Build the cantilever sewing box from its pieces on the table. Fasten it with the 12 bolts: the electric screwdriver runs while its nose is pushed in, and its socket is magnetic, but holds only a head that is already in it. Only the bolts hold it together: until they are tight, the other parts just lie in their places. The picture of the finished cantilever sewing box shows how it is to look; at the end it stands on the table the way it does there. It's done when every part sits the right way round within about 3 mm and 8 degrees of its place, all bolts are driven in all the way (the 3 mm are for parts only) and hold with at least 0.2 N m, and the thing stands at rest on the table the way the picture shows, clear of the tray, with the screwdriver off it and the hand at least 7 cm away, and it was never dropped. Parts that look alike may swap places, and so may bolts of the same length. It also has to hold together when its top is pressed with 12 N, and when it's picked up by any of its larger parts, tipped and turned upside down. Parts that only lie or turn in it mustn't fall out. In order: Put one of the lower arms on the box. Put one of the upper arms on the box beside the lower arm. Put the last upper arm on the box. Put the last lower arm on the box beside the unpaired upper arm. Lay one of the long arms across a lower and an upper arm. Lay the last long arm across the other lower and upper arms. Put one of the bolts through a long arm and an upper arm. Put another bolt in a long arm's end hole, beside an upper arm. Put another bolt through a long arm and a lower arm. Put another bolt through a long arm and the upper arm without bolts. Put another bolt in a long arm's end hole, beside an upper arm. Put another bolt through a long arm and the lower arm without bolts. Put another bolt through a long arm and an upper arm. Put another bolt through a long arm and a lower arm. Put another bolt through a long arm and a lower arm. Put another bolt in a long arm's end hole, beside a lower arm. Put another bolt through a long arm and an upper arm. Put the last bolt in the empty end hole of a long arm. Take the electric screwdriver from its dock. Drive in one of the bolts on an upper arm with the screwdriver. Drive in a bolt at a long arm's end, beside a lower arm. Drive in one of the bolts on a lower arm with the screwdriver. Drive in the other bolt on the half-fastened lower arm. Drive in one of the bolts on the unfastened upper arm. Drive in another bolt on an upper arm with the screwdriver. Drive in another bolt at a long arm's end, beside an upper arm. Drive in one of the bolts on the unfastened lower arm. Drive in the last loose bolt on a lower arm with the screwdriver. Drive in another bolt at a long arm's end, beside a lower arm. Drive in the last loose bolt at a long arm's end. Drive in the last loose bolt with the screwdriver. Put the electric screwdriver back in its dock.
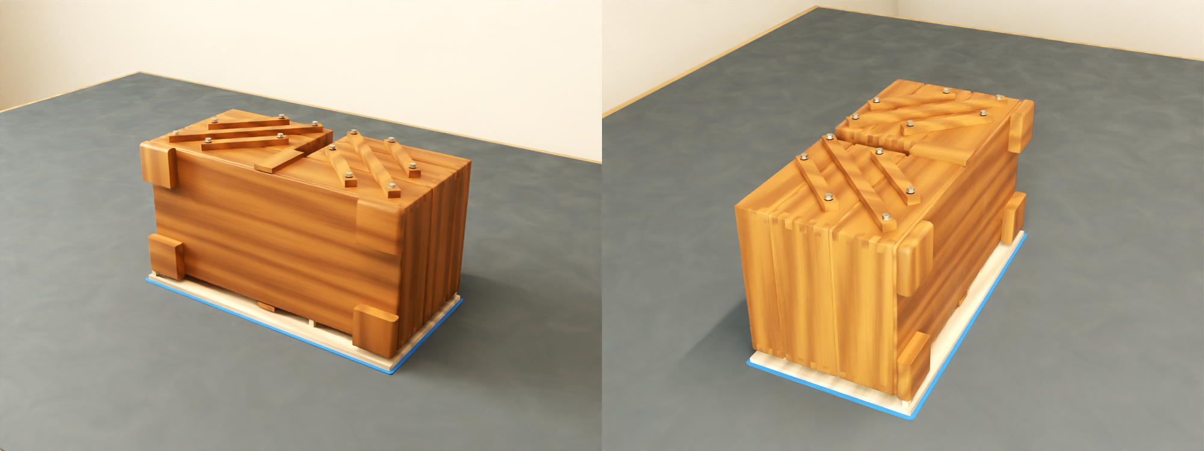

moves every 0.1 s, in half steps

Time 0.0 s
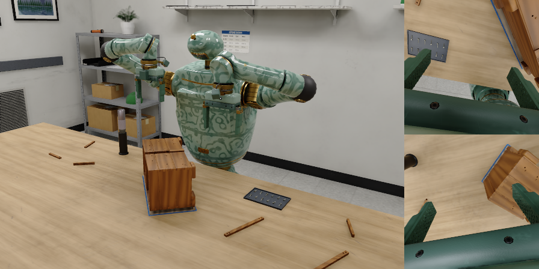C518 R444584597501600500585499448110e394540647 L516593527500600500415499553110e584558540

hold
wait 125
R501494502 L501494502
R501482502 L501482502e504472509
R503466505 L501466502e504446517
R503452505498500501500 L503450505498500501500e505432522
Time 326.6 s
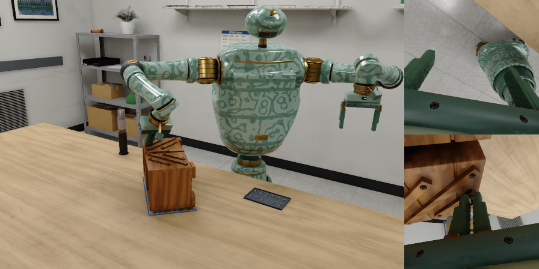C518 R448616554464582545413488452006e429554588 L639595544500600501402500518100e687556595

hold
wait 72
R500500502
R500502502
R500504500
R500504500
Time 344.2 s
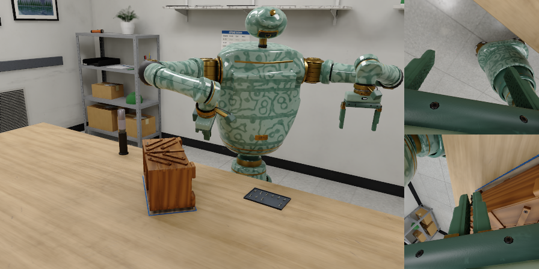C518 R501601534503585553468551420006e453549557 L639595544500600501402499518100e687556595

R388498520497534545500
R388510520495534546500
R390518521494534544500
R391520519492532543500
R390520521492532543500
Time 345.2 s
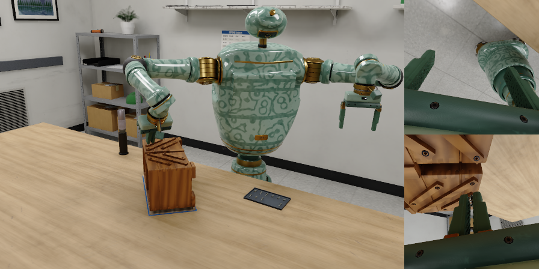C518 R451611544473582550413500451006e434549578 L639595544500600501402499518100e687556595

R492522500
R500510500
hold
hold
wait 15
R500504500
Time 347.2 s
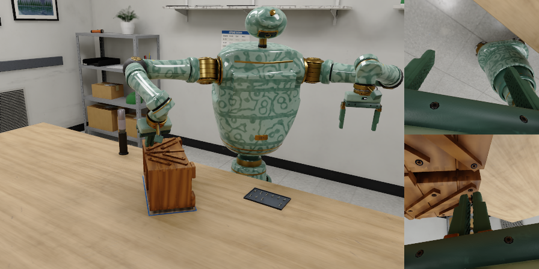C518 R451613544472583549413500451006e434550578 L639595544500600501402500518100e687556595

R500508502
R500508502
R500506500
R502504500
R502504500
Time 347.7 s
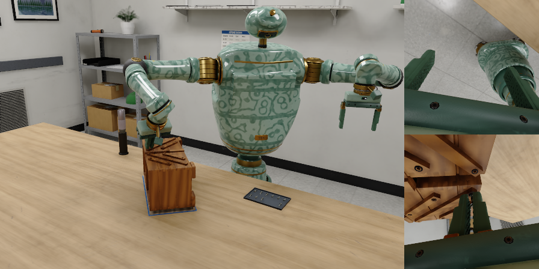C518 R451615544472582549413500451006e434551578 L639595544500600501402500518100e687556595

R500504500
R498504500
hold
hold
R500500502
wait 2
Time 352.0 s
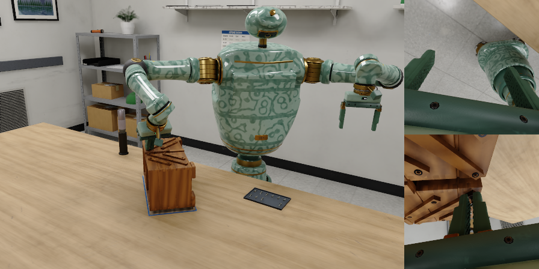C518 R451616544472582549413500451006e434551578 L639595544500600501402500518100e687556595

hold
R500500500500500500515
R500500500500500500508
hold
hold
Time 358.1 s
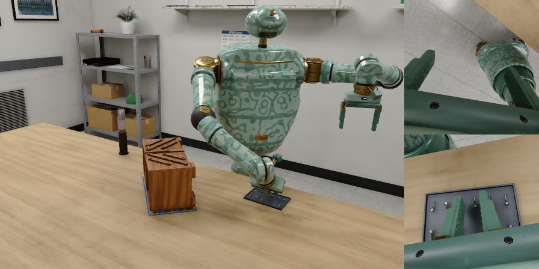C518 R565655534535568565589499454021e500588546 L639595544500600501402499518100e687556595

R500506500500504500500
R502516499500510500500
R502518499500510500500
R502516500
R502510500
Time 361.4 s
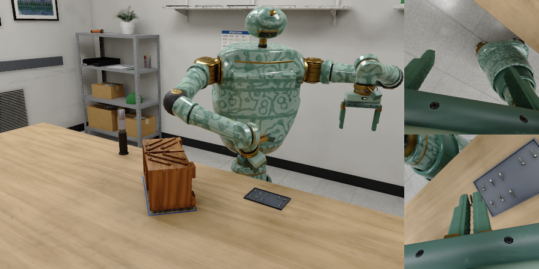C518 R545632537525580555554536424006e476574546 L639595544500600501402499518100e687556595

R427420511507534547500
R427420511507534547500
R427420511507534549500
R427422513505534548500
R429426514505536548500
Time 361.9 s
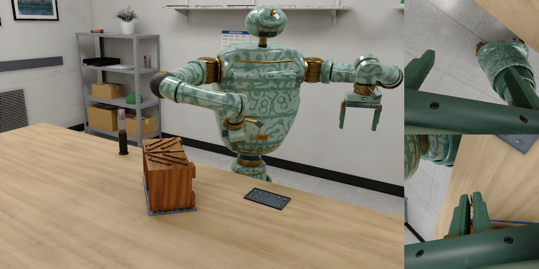C518 R526611540507584553509553415006e464559549 L639595544500600501402499518100e687556596

R424436515505536548500
R418448515501536548500
R412464516497538547500
R406478516495538546500
R400492513491538545500
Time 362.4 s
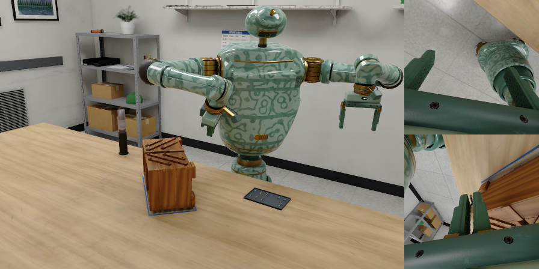C518 R504601544491585552459544420006e453548556 L639595544500600501402499518100e687556596

R397506510487536544500
R395514510485536544500
R395518510485536544500
R396518512485538544500
R397520516483536543500
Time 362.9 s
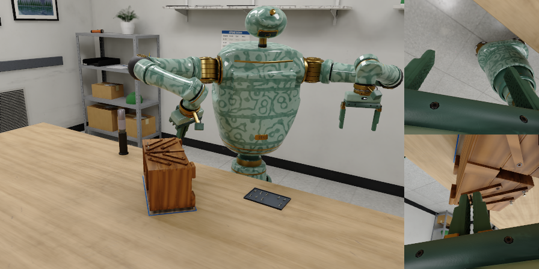C518 R477605546475585547422511438006e441547569 L639595544500600501402499518100e687556596

R410522515486532540500
R426524515488526532500
R451526509492518523500
R479526503
R496520501
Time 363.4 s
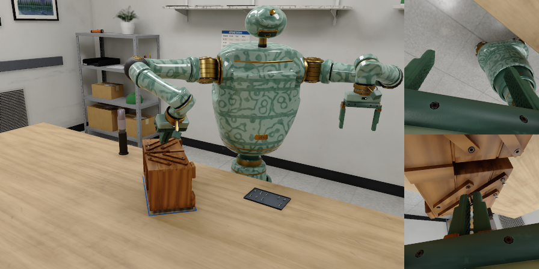C518 R464612549465582546413490452006e436549575 L639595544500600501402499518100e687556596

hold
hold
hold
hold
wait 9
R498504500
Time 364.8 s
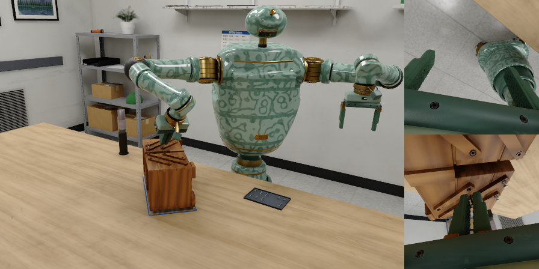C518 R464613549465582546413490452006e436549575 L639595544500600501402500518100e687556595

R498508500
R500510500
R500508500
R500506500
R500504500
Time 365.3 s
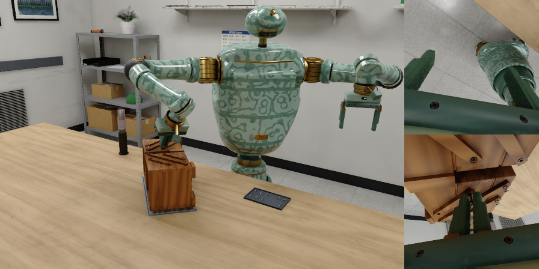C518 R464615548465582546413490452006e436550575 L639595544500600501402500518100e687556595

R500504500
R500506500
hold
R500506500498500500500
hold
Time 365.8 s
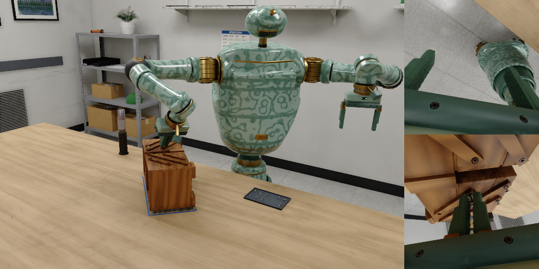C518 R464615549465581546413490452006e437550574 L639595544500600501402499518100e687556595

hold
hold
R498502500
R498494500
R498486500
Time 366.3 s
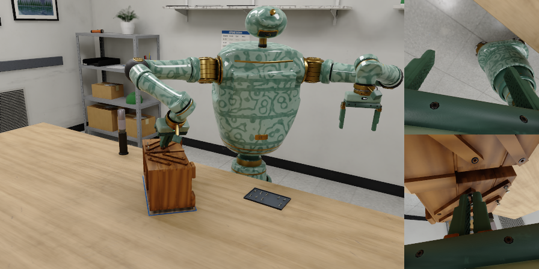C518 R464615548465582546413490452006e437550575 L639595544500600501402499518100e687556596

R500482500
R500488500
hold
hold
R500498502
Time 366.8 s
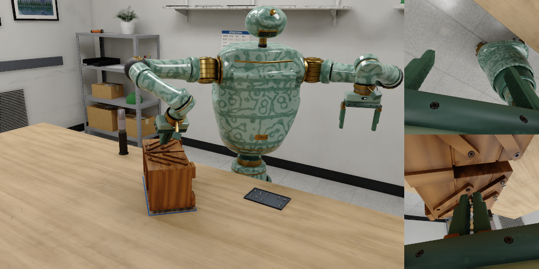C518 R464613548465582545413490452006e436549575 L639595544500600501402500518100e687556596

hold
hold
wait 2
R500492500
R502476500
R517466498502494492500
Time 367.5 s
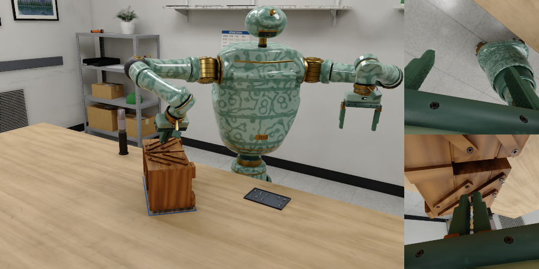C518 R464610548465582545413490452006e436548575 L639595544500600501402500518100e687556595

R550468496509482480500
R580472491514472468500
R595474488516466461500
R602476487517464457500
R604476486517462457500
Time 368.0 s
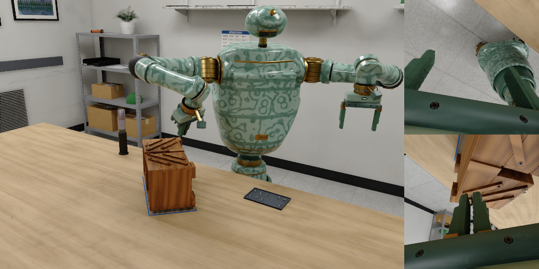C518 R483603546477585548429519432006e443545567 L639595544500600501402500518100e687556595

R604478486517464457500
R602482487517464457500
R595490488515464456500
R592504487511462455500
R587520488507462454500
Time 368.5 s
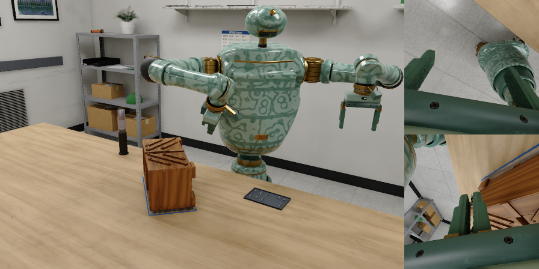C518 R509599542492584554469549419006e456547554 L639595544500600501402500518100e687555595

R585536490503464453500
R580550491501464453500
R577564490499464452500
R574574491497466452500
R574578491495466452500
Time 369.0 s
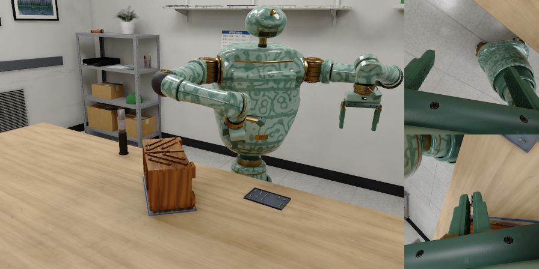C518 R530613539508583555520553418006e466559548 L639595544500600501402500518100e687556595

R572580491495466452500
R572580493495466452500
R572580493495466452500
R572578493493466451500
R570576492493466453500
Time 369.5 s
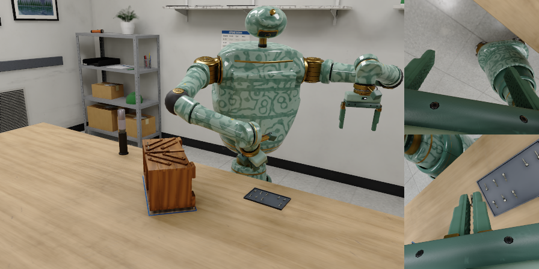C518 R549634536526577558564532430006e479575545 L639595544500600501402500518100e687556595

R569574494495466453500
R565570495496468456500
R555562495495474462500
R540552495494480472500
R523544497495490485500
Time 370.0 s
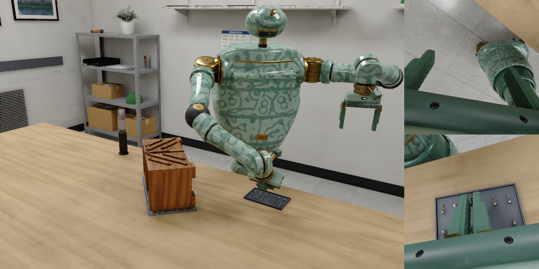C518 R564651535536568564586502450006e497587546 L639595544500600501402500518100e687556595

R510536500498496493500
R502530500
R500520498
R500510500
R500502500500500500514
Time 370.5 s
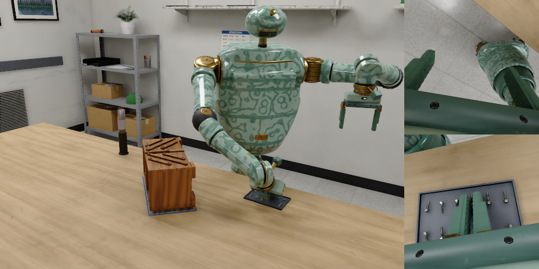C518 R566658534536568564587499451006e502590548 L639595544500600501402500518100e687556595

R498500500500500500504
hold
hold
R500496502
R500490502
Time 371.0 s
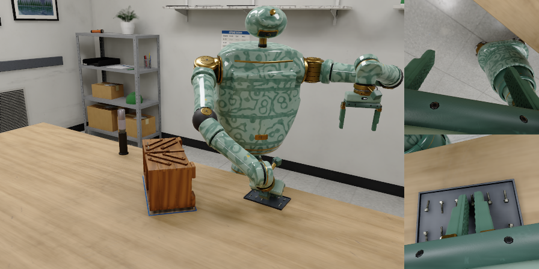C518 R566658534536568564587499451010e502590548 L639595544500600501402499518100e687556595

R500484500500500500512
R500484500
R500486500
hold
hold
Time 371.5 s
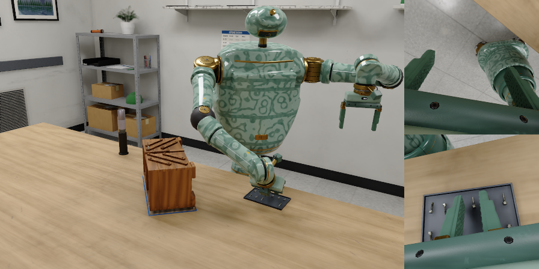C518 R566655534536568564587499451022e500589547 L639595544500600501402499518100e687556596

hold
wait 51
R500500502500500500489
R500506502500506500500
R500516500500514500500
R500518500500514500500
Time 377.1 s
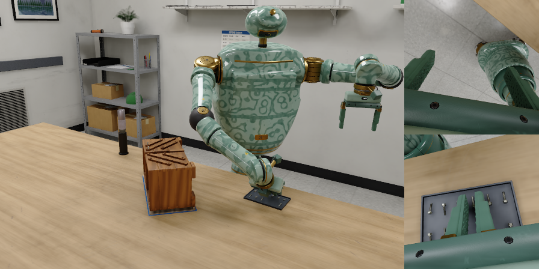C518 R566656534539567562585499447011e498590548 L639595544500600501402499518100e687556595

R501516502
hold
R500504500
R498504500500500500489
hold
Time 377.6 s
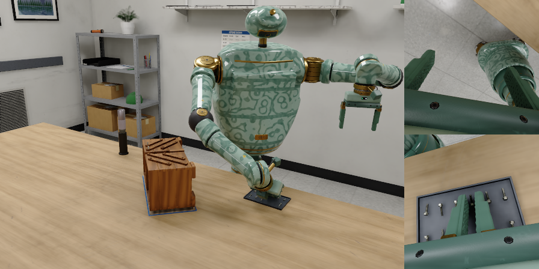C518 R566658534541567562583499445007e498591548 L639595544500600501402500518100e687556596

R500504502
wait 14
R500500502
R500484502
R493464502499504506500
R474442504502514519500
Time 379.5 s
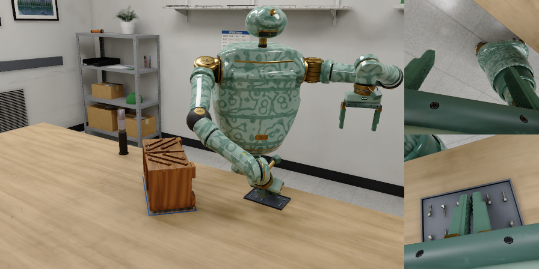C518 R565655534541568561583500444006e495590548 L639595544500600501402499518100e687556596

R453430507505524532500
R437426507507530541500
R430426508508532543500
R426424509508534545500
R423422512509534547500
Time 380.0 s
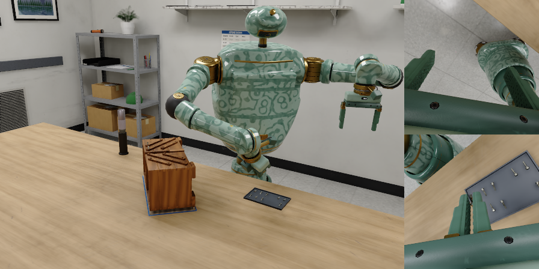C518 R550636536531578554559529425006e476576547 L639595544500600501402499518100e687556596

R424420515509534547500
R426422515509534547500
R429422514507534547500
R429422512507534547500
R428422509507534547500
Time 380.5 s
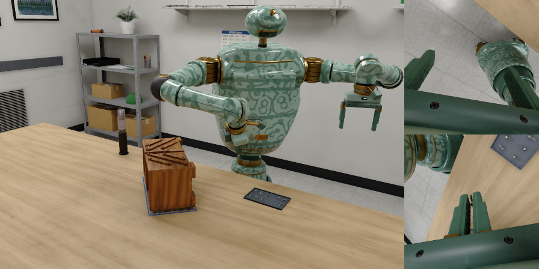C518 R530615540513585552516550415006e464560549 L639595544500600501402499518100e687556596

R424426508507534547500
R420438509505536548500
R417450513501536548500
R410468513497536547500
R405486512493536546500
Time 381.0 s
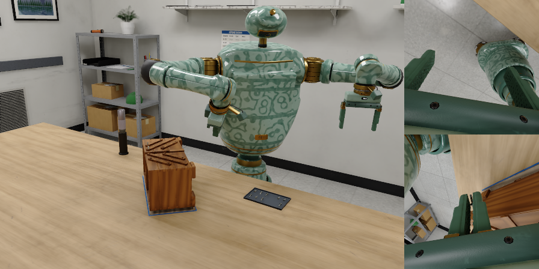C518 R509601542495585552467547419006e454548556 L639595544500600501402499518100e687556595

R400504513491536545500
R398514513489536545500
R400520513485536544500
R400524513485536544500
R398524515485536544500
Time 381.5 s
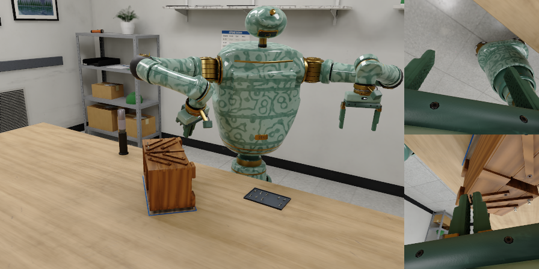C518 R483604546478586547428518433006e443546567 L639595544500600501402499518100e687556596

R398522513486534542500
R415522510487528536500
R438524510491522529500
R468526507496512518500
R489524503
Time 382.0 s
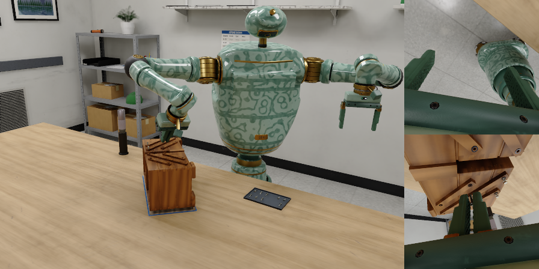C518 R465611548465582545413490452006e437548575 L639595544500600501402499518100e687556596

R500514502
hold
hold
hold
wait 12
R498502501
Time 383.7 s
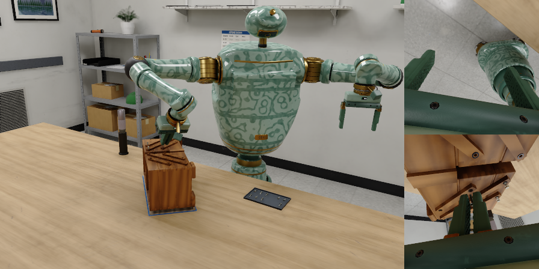C518 R464613548465582545413489452006e437549574 L639595544500600501402500518100e687556595

R496508501
R498510501
R498506501
R500504502
R500506502
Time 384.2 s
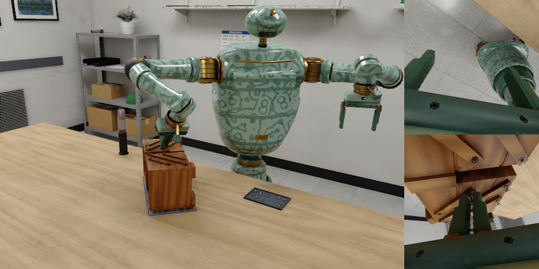C518 R464615549465582545413489452006e437550574 L639595544500600501402499518100e687556595

R500506500
R498504500
hold
R500500502
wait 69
R500500502
R500502502
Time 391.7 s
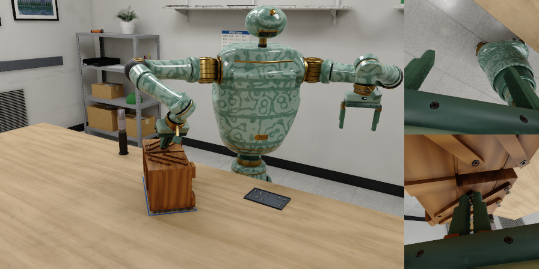C518 R464616549465582545413489452006e437550574 L639595544500600501402500518100e687556595

hold
R500502500500500500515
R500502500500500500508
R500498500
R503484497
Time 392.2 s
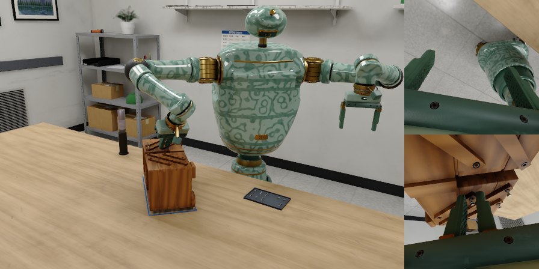C518 R464617548465582546413489452014e437550574 L639595544500600501402500518100e687556595

R511468490500500498500
R538462487503490488500
R568462483508478475500
R590468485512470466500
R600474485516466461500
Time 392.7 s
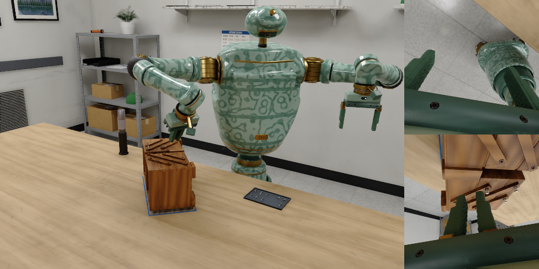C518 R476608545471584545420505440014e441547568 L639595544500600501402500518100e687556595

R605478484517464457500
R605478484517464455500
R602480485515464454500e545510457
R602482487515462456500
R599494489513462456500
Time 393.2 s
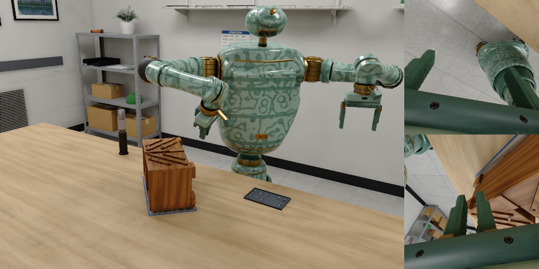C518 R503602541488585551454541421014e454547556 L639595544500600501402500518100e687555596

R595508488509464453504
R590524487507464452500
R585536488503464453500
R583550487499464452500
R581562487495464452500
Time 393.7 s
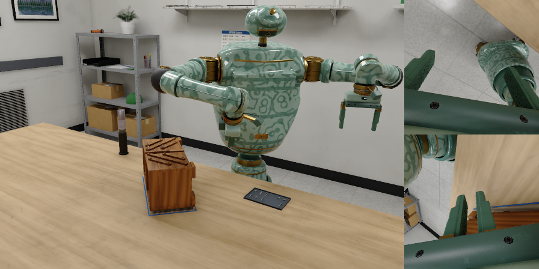C518 R527609537505584555503555416018e466555548 L639595544500600501402500518100e687555596

R579572488493466451500
R578576492493466451500
R578576492493466451500
R578574492493466451500
R578576492493466451505
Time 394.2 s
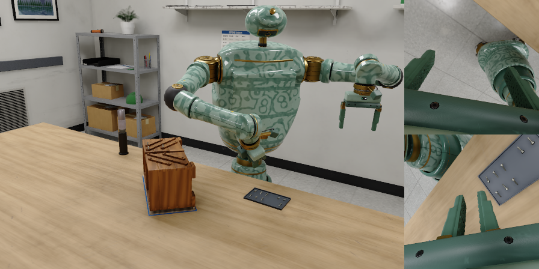C518 R548629534523580555551539423018e478571545 L639595544500600501402500518100e687555596

R576574492493466451503
R574572491493468451500
R570570492493468453500e569560504
R561564494493472459500
R548558495493478468500
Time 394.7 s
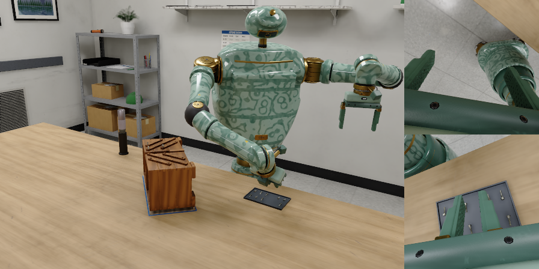C518 R567647532537570561581508442021e497586545 L639595544500600501402499518100e687556595

R528544496496488481500
R510534500498496493500
R500518500
R500506500
hold
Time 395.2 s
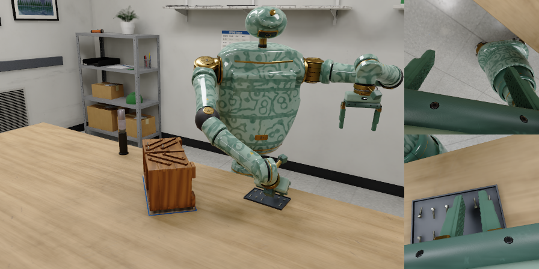C518 R570654531540567562585499447021e504589547 L639595544500600501402500518100e687556595

hold
hold
hold
hold
hold
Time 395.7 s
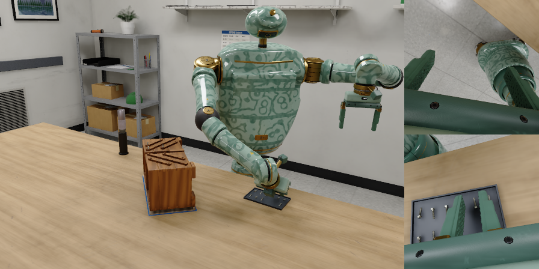C518 R570654531540567562585499447021e504589547 L639595544500600501402499518100e687556595

hold
hold
hold
hold
hold
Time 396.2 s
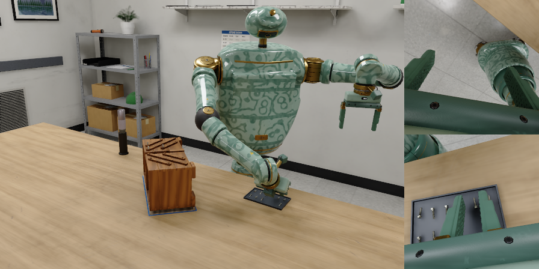C518 R570654531540567562585499447021e504589547 L639595544500600501402499518100e687556595

hold
hold
hold
hold
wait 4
R500506500500498500490
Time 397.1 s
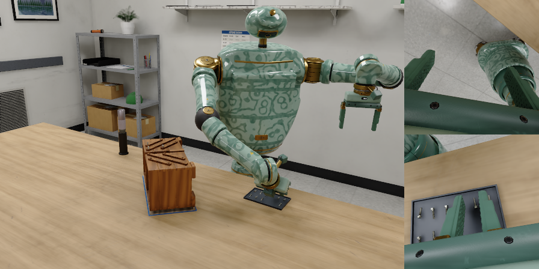C518 R570654531540567562585499447021e504589547 L639595544500600501402499518100e687556595

R502516499500496500500
R502520499500496500500
R502516500
R500510500
hold
